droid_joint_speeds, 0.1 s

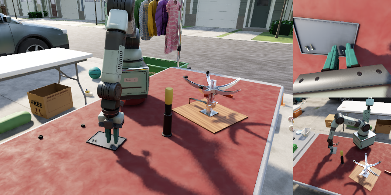R joints 100 57 -8 104 19 19 -14, -128 -478 29, 0 0 -100, 95 -32 0, 22. Camera -134 -1239 548, 18 90 -40, 98 -19 1

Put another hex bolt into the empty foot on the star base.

[0.03, 0.05, 0.02, -0.03, -0.02, -0.03, -0.04, 0.80]
